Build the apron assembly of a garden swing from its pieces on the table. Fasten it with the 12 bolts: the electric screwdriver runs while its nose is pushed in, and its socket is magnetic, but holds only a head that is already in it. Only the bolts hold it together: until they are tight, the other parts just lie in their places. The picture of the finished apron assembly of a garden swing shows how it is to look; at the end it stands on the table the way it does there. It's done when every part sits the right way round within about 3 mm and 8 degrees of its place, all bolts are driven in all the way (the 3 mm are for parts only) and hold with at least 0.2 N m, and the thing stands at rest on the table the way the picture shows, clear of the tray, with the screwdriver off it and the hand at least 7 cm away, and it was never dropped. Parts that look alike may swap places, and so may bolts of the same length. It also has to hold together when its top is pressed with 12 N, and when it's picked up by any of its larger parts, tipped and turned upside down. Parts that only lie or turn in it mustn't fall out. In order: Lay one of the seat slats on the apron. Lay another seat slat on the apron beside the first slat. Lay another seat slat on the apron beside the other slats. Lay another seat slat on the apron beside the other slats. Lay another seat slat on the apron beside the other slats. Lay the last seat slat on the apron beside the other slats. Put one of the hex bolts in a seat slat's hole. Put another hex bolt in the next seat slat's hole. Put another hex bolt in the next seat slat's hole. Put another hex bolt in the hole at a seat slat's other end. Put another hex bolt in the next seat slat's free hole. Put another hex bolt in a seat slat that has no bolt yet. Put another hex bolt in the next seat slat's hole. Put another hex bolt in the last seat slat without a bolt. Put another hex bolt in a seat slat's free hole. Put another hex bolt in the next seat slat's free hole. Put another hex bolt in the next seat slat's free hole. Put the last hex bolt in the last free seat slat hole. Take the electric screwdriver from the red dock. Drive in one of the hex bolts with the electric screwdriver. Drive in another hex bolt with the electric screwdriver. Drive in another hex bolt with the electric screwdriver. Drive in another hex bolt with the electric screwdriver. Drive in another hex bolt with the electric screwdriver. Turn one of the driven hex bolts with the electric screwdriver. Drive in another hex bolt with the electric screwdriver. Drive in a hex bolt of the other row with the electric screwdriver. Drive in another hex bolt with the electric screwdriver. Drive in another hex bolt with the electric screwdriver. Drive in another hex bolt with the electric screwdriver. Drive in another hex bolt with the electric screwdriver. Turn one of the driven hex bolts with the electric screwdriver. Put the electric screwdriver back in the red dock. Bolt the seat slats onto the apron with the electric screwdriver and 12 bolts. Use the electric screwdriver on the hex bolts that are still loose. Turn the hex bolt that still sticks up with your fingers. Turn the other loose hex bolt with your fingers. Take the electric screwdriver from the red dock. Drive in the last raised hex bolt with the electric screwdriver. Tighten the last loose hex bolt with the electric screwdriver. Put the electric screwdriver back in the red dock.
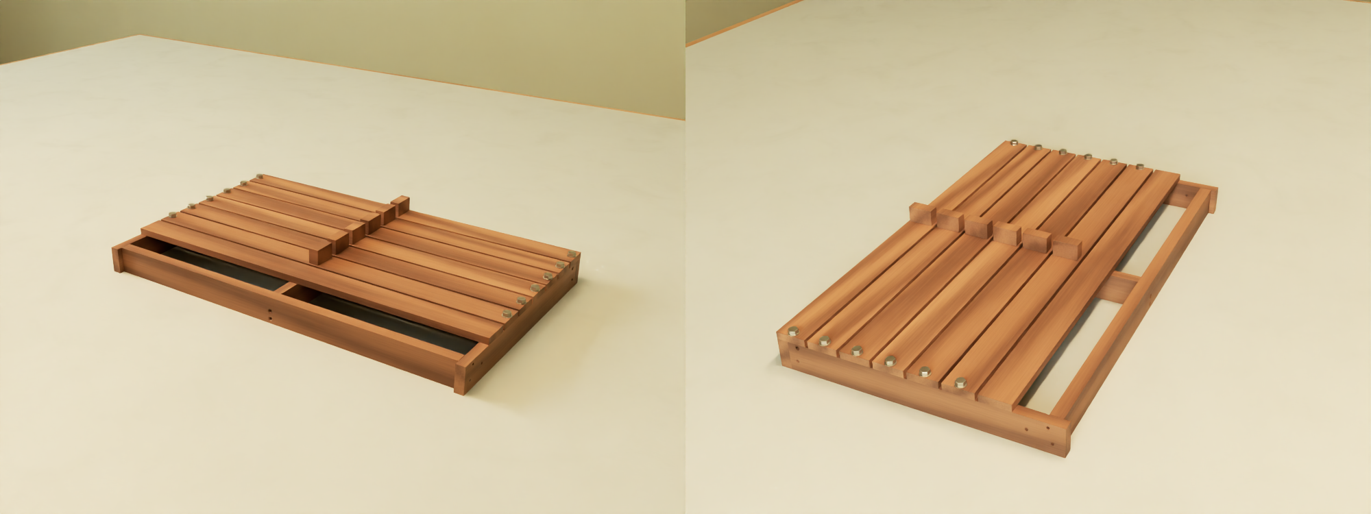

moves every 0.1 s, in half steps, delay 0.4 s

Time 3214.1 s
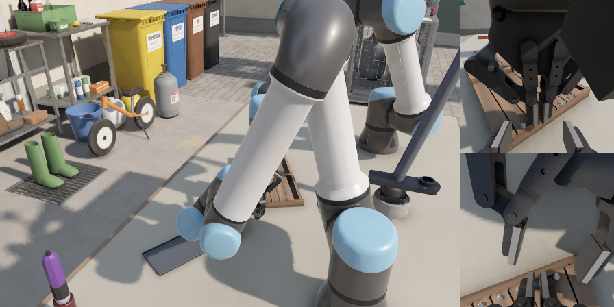C528 R520663488499600499405499531005 L515661480552534579584500445054

hold
hold
hold
hold
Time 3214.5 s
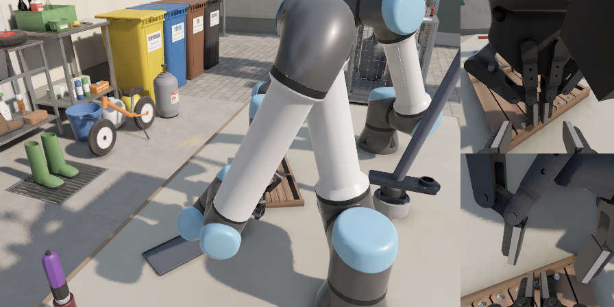C528 R520663488499600499405499531005 L515661480552534579584500445054

hold
hold
hold
hold
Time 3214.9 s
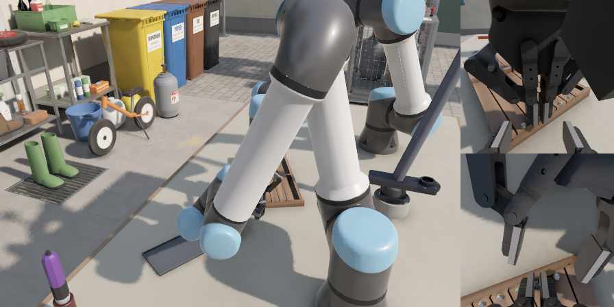C528 R520663488499600499405499531005 L515661480552534579584500445054

hold
hold
hold
hold
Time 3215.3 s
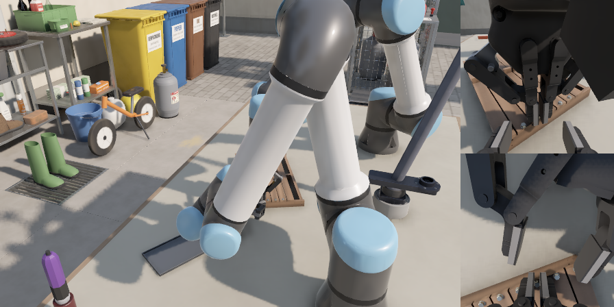C528 R520663488499600499405499531005 L515661480552534579584500445054

hold
hold
hold
hold
